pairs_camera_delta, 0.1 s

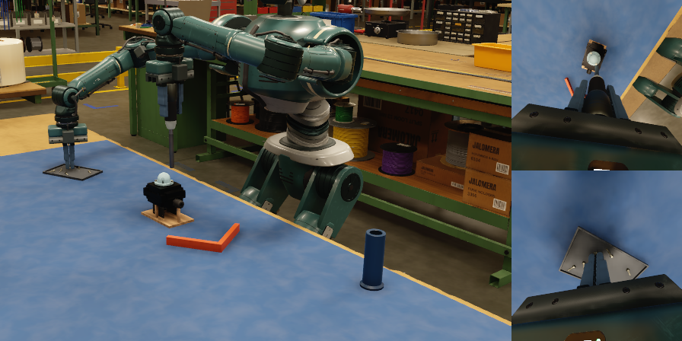R -562 -18 2036, -2 96 29, 95 -7 29, 2. L -203 -144 1614, -2 95 30, 67 -22 71, 34. Base. Camera 1377, 2 -95 -30

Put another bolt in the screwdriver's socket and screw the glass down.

R: position x=+9 y=-18 z=-18 rotation rx=-2.8 ry=-9.5 rz=-4.7 grip=-2 | L: position x=+0 y=-1 z=+0 grip=-34 | base forward=+0 left=+0 turn_left=+0.0
